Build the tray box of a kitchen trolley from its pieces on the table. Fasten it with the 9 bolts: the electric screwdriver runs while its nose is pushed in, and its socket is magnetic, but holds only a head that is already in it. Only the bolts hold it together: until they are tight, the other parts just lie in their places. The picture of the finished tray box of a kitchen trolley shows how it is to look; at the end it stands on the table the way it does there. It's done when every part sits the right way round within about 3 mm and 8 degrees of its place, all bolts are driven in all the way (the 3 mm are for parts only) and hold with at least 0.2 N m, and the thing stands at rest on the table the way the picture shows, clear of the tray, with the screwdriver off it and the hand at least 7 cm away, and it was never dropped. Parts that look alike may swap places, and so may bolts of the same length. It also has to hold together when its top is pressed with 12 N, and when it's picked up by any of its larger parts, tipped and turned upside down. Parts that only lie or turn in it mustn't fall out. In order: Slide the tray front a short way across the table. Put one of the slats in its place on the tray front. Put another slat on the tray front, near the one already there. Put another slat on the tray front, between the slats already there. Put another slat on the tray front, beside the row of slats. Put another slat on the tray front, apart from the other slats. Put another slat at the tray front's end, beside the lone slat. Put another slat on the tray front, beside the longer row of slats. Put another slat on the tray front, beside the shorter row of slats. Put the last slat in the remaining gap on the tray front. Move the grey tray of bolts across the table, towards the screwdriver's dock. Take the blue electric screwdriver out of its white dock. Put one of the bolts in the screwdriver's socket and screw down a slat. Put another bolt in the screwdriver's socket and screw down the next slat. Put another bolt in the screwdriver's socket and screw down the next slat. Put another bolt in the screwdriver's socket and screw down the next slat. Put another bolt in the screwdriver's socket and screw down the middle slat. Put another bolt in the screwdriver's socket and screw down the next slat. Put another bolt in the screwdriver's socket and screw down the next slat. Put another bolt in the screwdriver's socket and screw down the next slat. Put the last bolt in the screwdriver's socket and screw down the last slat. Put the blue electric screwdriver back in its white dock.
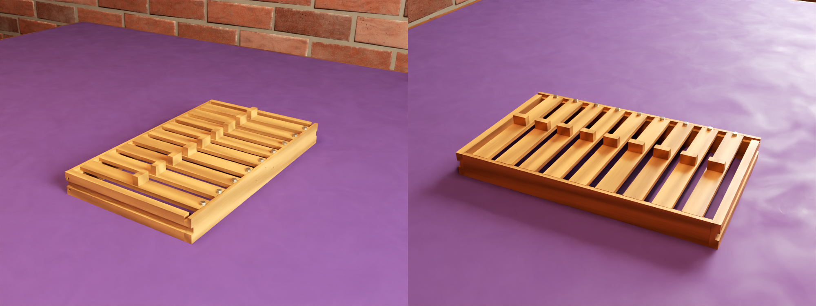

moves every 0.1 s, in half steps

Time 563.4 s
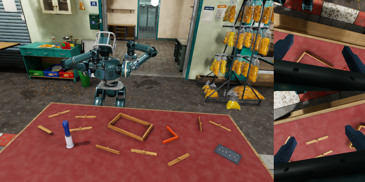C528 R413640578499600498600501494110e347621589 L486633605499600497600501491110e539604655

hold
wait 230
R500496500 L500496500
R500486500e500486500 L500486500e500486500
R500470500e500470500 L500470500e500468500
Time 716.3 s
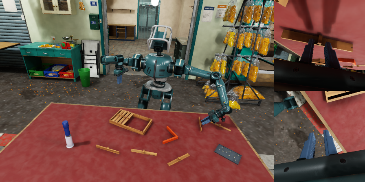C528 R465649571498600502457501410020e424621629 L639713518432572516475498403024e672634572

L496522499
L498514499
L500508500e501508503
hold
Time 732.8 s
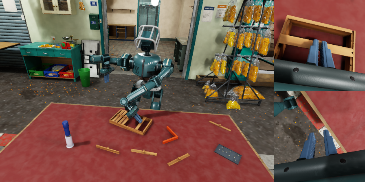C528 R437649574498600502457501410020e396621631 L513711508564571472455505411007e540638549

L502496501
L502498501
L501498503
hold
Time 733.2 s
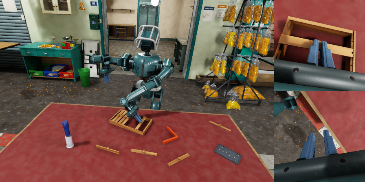C528 R437649574498600502457501410020e396621631 L513710509565571473455507411007e541638549

L503500499
L504502498500502500500
L502502497
L499500497
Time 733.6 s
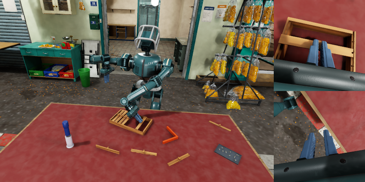C528 R437649574498600502457501410020e396621631 L514711508565571472454507411007e541638548

L498500496
L498502496
L498506499499500502500
L500506500496500502500
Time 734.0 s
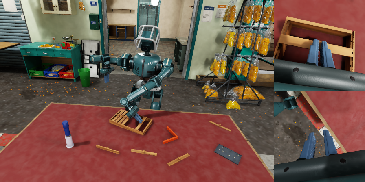C528 R437649574498600502457501410020e396621631 L513711508564571472454506411007e541638549

L501506498496500502500
L501506498496500502500
hold
L498504499
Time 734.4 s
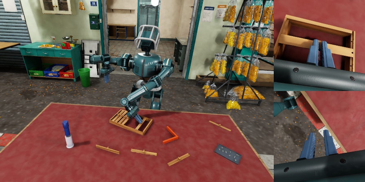C528 R437649574498600502457501410020e396621631 L513712508563571470454503411007e541638548

hold
hold
hold
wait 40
L500504500502500501514
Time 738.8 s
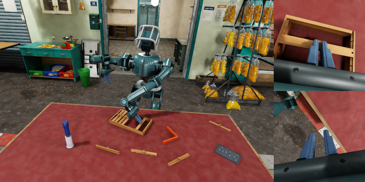C528 R437649574498600502457501410020e396621631 L513712508564571470454503411007e541638548

hold
hold
hold
L500498500
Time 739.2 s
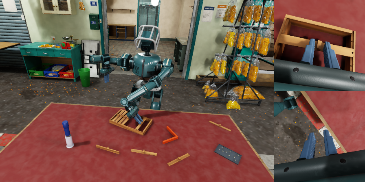C528 R437649574498600502457501410020e396621631 L513712508564571470454503411021e541638548

L500490500
L504480501499498502500
L518472502498496503500
L538472501498494506503
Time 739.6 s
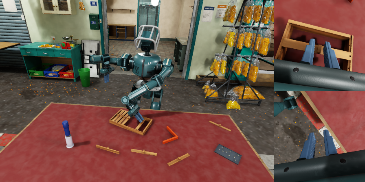C528 R437649574498600502457501410020e396621631 L516707508563572470456502410021e544635547

L561474503499490509500
L580482504497484512500e585454471
L593488505495482514500
L599494504497480515500
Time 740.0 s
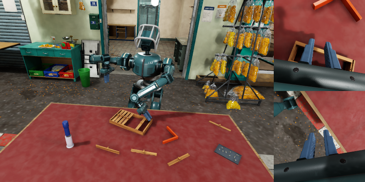C528 R437649574498600502457501410020e396621631 L533704509559577475466495406024e562625541

L600500503497480515500
L600500503497480515500
L597502503498480513500
L597504503498478513500
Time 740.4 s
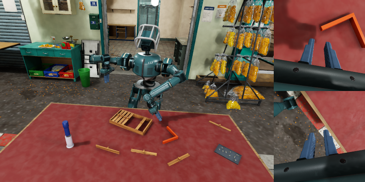C528 R437649574498600502457501410020e396621631 L554704509553583482481490402024e585622539

L598506506498478513500e607512520
L598504506497480512500
L598500506498480511500
L596498505499478512500e598516540
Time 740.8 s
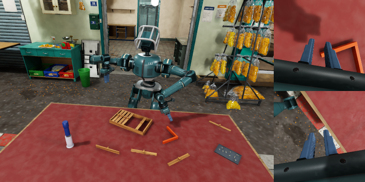C528 R437649574498600502457501410020e396622631 L575704510547587487498487401024e608623545

L599502507499478512500
L602502507499478512500
L598498506499478509500
L596498505499478509500
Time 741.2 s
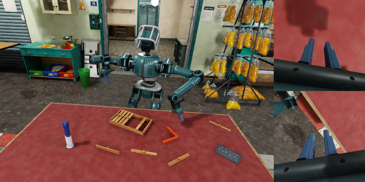C528 R437649574498600502457501410020e396622631 L596704511541591494515487402024e627626556

L597498503500478510500
L599500504500478510500
L600500505500476510500
L600500505500476510500
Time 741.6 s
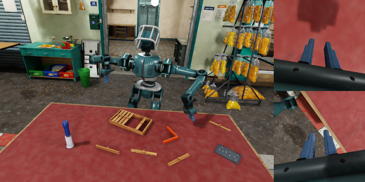C528 R437649574498600502457501410020e396622631 L617704512534594501533489406024e639629568

L597498503502478508500
L594496504502478508500
L598498506500476507500
L599500507501476506500e515500525
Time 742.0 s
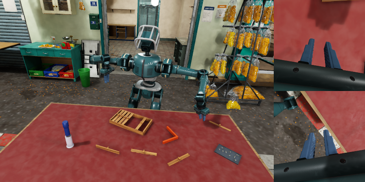C528 R437649574498600502457501410020e396622631 L638703512527596507549493413024e645631577

L598502506503476507500
L596502505503478507500
L598502506503478507500
L595500506504478505500
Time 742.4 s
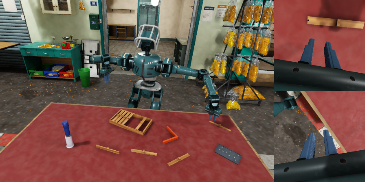C528 R437649574498600502457501410020e396621631 L659704513520597514564498423024e646631579

L586500505504480505500
L569500501502484504500
L548500501502488501500
L526500501500492500500
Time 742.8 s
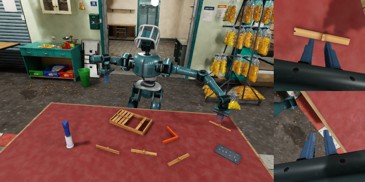C528 R437649574498600502457501410020e396621631 L672703514515597518572502430024e644632575

L512500501
hold
hold
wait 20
L500502500
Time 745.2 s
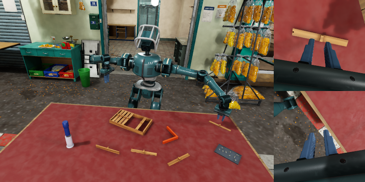C528 R437649574498600502457501410020e396621631 L673704514515597518572501431024e643632574

L503510499
L504522501502500501500
L508534503
L511542502
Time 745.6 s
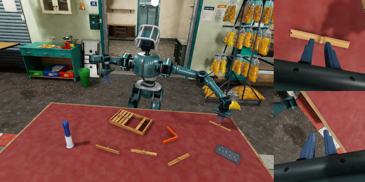C528 R437649574498600502457501410020e396621631 L674708514515597518573502431024e642633572

L511542502
L507538500499502502500
L504530501
L503520502
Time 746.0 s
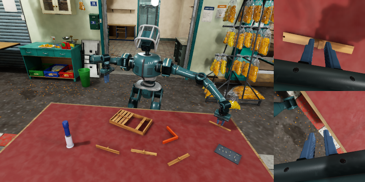C528 R437649574498600502457501410020e396621631 L676716514514597518572503430024e640637569

L502510501
L500506500
hold
hold
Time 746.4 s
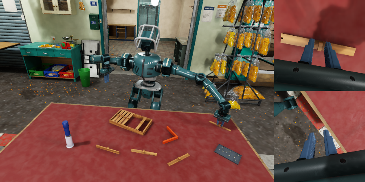C528 R437649574498600502457501410020e396621631 L676718515514597518572502430024e639637569

L500500500500500500476
hold
hold
hold
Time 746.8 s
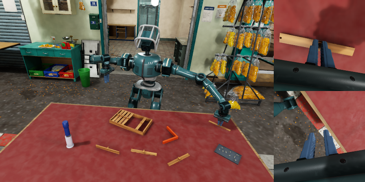C528 R437649574498600502457501410020e396621631 L676718515514597518572502430007e639637569

hold
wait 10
L500498500
L501492498
L499482497500502500500
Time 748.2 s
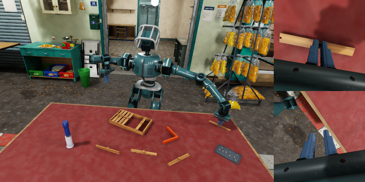C528 R437649574498600502457501410020e396621631 L676717514514597518572502430007e640637569

L494466498502510504500
L487450501503522507500
L479438503505538511500
L473436504508552513500
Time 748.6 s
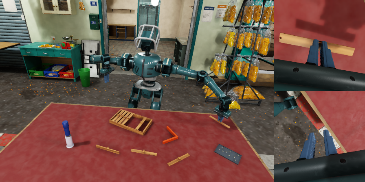C528 R437649574498600502457501410020e396621631 L672705515512598518555508417007e643633574

L469450503509560516500
L466466501508564517500
L466480501506568516500
L466490501506568516500
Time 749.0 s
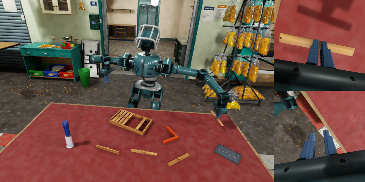C528 R437649574498600502457501410020e396621631 L665698516510598517508517402007e646631579

L464496502505568518500
L467498502505566518500
L467500502504568515500
L464500502504568515500
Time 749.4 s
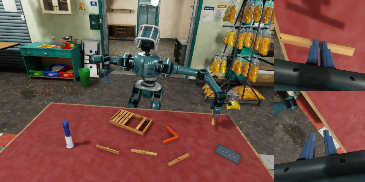C528 R437649574498600502457501410020e396621631 L658697518507598517457518411007e648632581

L466498504503568517500
L467496502503568517500
L466498501502568516500
L464498500500568514500
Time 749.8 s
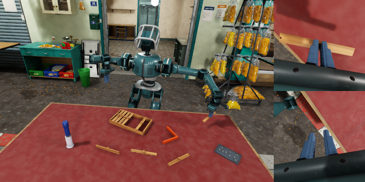C528 R437649574498600502457501410020e396621631 L652697519504599516418512444007e648632583

L466498501500568514500
L466498501500568514500
L466498501500568514500
L466498501498568513500
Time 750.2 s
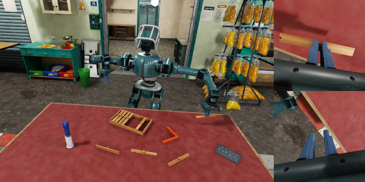C528 R437649574498600502457501410020e396621631 L646696519501599515400502492007e649632584

L466498504498568513500
L466500504497568515500
L466500501495568514500
L466498501495568514500
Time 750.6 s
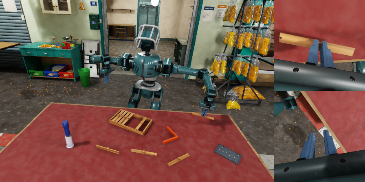C528 R437649574498600502457501410020e396621631 L640696519498599512409493542007e650632585

L464498502495568511500
L463500501495568511500
L464500500494568513500
L466498501494570513500
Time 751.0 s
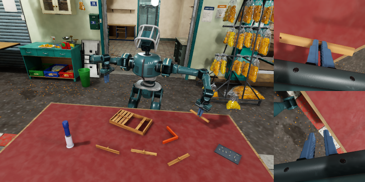C528 R437649574498600502457501410020e396621631 L633696518495599510442489581007e650632586

L466496504492570512500
L464496502490568510500
L467498502490568510500
L467498502490568510500
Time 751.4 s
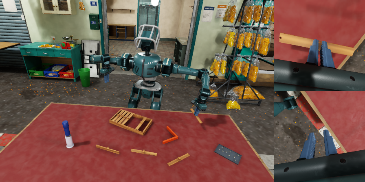C528 R437649574498600502457501410020e396621631 L626696517492599506491493599007e650632586

L467498502490568510500
L466498501489568509500
L468500500490562508500
L470500501491556506500
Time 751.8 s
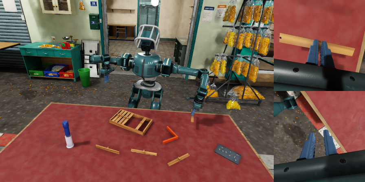C528 R437649574498600502457501410020e396621631 L618696517488599504538501593007e649632585

L477500501494542505500
L487498501495526504500
L494498501498512503500
hold
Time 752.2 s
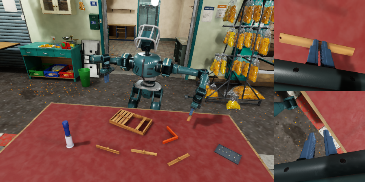C528 R437649574498600502457501410020e396621631 L615696517486599503553505585007e649632585

L500500500500500500500
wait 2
B500500498
B500500490
B500500477
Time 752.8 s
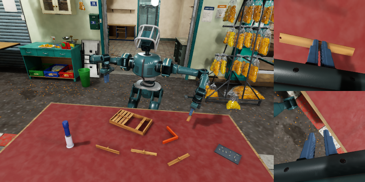C528 R436649575498600502456501410020e396621632 L614696516486599503554505584007e649632584

B500501462
B500501449
B500501439
B500500432
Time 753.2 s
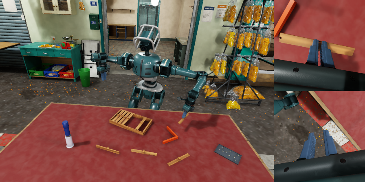C528 R427649588498600502444501417020e396621651 L595696505487599505565505576007e639632567

B500500427
B500501426
B500501429
B500501436
